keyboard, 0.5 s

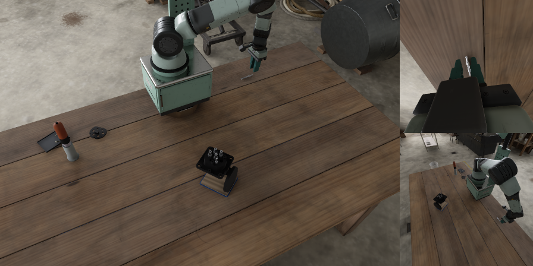R 300 1060 1317, -2 100 -1, 45 0 -89, 21. Camera 1113, 1 77 64, 100 -2 0

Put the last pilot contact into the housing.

> a2 f35 s1
